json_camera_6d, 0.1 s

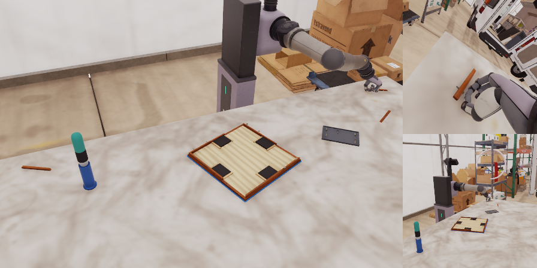R 847 -212 1765, 0 71 70, 99 7 -7, 0, tips 15 34 90, 17 43 92, 5 37 56, -8 35 50. Base. Camera 914, 0 -79 -61
{"arm": {"position": [0.847, -0.212, 1.765], "rotation": [0.101, -0.701, 0.706, 0.995, 0.069, -0.074], "gripper": 0.000, "thumb": [0.015, 0.034, 0.090], "index": [0.017, 0.043, 0.092], "middle": [0.005, 0.037, 0.056], "ring": [-0.008, 0.035, 0.050]}, "base": [0.000, 0.000, 0.000]}

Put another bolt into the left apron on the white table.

{"arm": {"position": [0.847, -0.216, 1.745], "rotation": [0.114, -0.710, 0.695, 0.993, 0.078, -0.083], "gripper": 0.000, "thumb": [0.015, 0.036, 0.089], "index": [0.017, 0.042, 0.090], "middle": [0.005, 0.037, 0.057], "ring": [-0.008, 0.035, 0.050]}, "base": [0.000, 0.000, 0.000]}
